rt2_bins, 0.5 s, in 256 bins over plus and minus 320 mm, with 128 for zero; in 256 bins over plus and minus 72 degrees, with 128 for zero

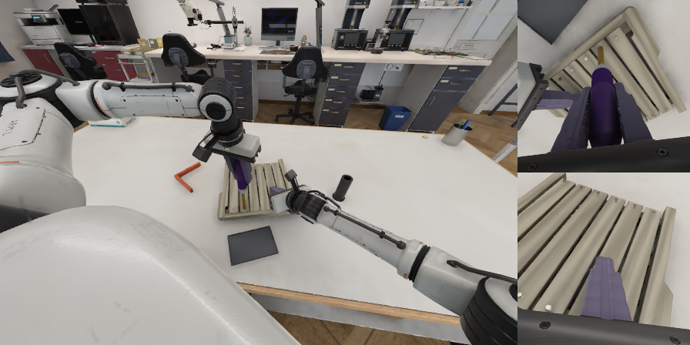R 526 289 804, 40 71 -57, 87 -49 0, 0. L 406 329 940, 24 6 -97, -27 96 -1, 30. Base. Head 38 42. Camera 135 52 1306, 58 46 -67, 62 -78 0

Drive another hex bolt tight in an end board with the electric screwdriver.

0 128 128 128 128 128 128 253 125 133 137 128 128 128 215 128 128 128 128 128
